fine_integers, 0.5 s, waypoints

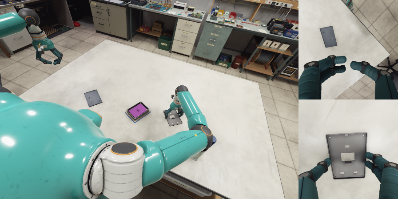R 545 -311 781, 1 0 -100, 63 -78 1, 82, tips 0 -50 145, 12 49 146, -12 49 146. L 382 420 1052, 0 0 -100, -64 77 0, 8, tips 0 13 129, 12 -12 131, -12 -12 131. Base. Camera -33 -307 1530, 64 20 -74, 38 -92 8
54550,-31128,78102,29592,10391,59,8208,0,-5044,14547,1151,4887,14648,-1152,4861,14639,38191,41953,105206,10672,-29535,-33,819,0,1314,12940,1152,-1184,13114,-1151,-1246,13090,0,0,0

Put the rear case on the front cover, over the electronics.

54550,-31128,78102,29549,10515,70,5754,0,-3864,14545,1152,3784,14640,-1151,3783,14632,38137,42011,105286,10672,-29537,-38,836,0,1331,12947,1152,-1193,13108,-1151,-1257,13083,-4,61,0
